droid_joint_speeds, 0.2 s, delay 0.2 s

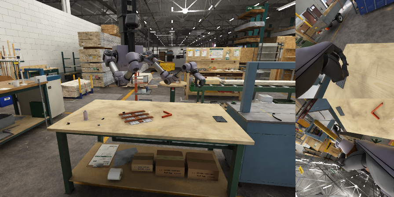R joints 48 -5 76 -90 95 -49, 541 28 1394, -3 80 60, -18 58 -79, 0, tips 35 63 104, 21 37 69, 5 36 69, -11 31 64, -25 29 61. L joints 31 27 94 21 -88 10, 600 449 1090, 1 1 -100, -99 -17 -1, 0, tips 16 -41 108, 21 -52 109, 5 -44 67, -12 -42 59, -28 -39 54. Torso joints 550. Base. Camera 1668 -671 1384, -85 46 -26, 48 88 0

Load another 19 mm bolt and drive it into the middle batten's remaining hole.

[0.02, 0.00, -0.02, 0.00, 0.00, -0.01, 1.00, 0.000, 0.000, 0.000, 0.000, 0.000, 0.000, 0.000, 0.000, 0.000, 0.000, 0.000, 0.000, 0.000, 0.000, 0.000, 0.02, -0.01, -0.02, -0.01, 0.01, -0.01, 1.00, 0.000, 0.000, 0.000, 0.000, 0.000, 0.000, 0.000, 0.000, 0.000, 0.000, 0.000, 0.000, 0.000, 0.000, 0.000, 0.000, -0.189, -0.081, 0.53]
